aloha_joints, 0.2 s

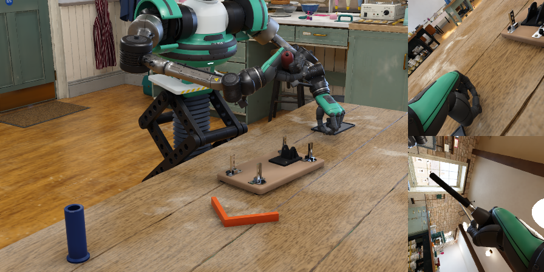R joints 85 50 -87 71 27 52 14, 672 -143 304, 77 63 -15, -36 61 71, 0, tips 35 63 103, 20 37 70, 6 35 70, -9 31 66, -21 29 64. L joints 35 45 -45 112 29 -67 44, 511 149 21, 0 -6 -100, -99 13 -1, 0, tips 18 -41 105, 19 -54 107, 7 -44 67, -10 -42 59, -21 -40 54. Torso joints 223. Base. Camera 1612 -1289 594, -73 60 -31, 64 77 -1
[0.617, 0.794, -0.778, 1.961, 0.506, -1.161, 0.769, 0.00, 0.018, -0.041, 0.105, 0.019, -0.054, 0.107, 0.007, -0.044, 0.067, -0.010, -0.042, 0.059, -0.021, -0.040, 0.054, 1.479, 0.871, -1.521, 1.241, 0.469, 0.903, 0.241, 0.00, 0.035, 0.063, 0.103, 0.020, 0.037, 0.070, 0.006, 0.035, 0.070, -0.009, 0.031, 0.066, -0.021, 0.029, 0.064, 0.223, 0.000, 0.000, 0.000]

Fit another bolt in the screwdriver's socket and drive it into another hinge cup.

[0.611, 0.800, -0.765, 1.978, 0.509, -1.164, 0.787, 0.00, 0.018, -0.042, 0.104, 0.019, -0.053, 0.106, 0.007, -0.044, 0.067, -0.010, -0.042, 0.059, -0.021, -0.040, 0.055, 1.483, 0.874, -1.523, 1.246, 0.467, 0.897, 0.247, 0.00, 0.035, 0.065, 0.102, 0.022, 0.044, 0.056, 0.006, 0.042, 0.057, -0.010, 0.041, 0.053, -0.022, 0.039, 0.049, 0.223, 0.000, 0.000, 0.001]
